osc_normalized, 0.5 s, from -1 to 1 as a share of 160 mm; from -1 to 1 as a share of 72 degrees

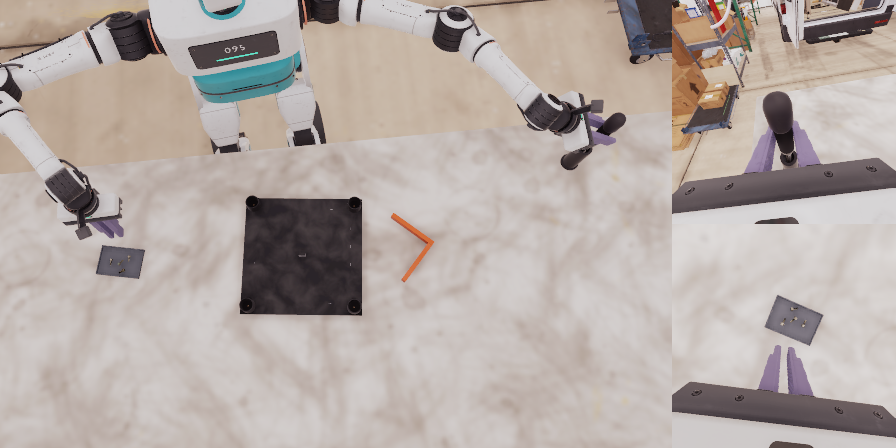R 451 -401 71, 12 -2 -99, -8 -100 1, 12. L 507 834 187, 11 81 -57, 99 -14 0, 29. Base. Camera 903 80 1375, -26 5 -96, 22 98 -1

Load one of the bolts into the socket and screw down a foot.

[0.088, -0.055, 0.014, -0.004, 0.022, 0.471, 0.81, 0.055, -0.277, 0.477, -0.003, -0.001, -0.075, 1.00, 0.000, 0.000, 0.000]
